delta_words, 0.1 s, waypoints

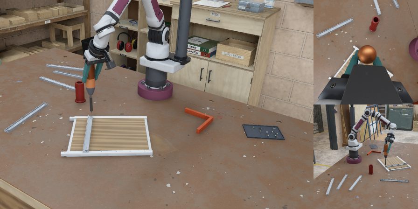R -224 505 1170, -29 89 36, 78 0 62, 36. Camera 690, 3 46 89, 100 -6 0

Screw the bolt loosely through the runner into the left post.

R down 5 tipaway 0 close 10
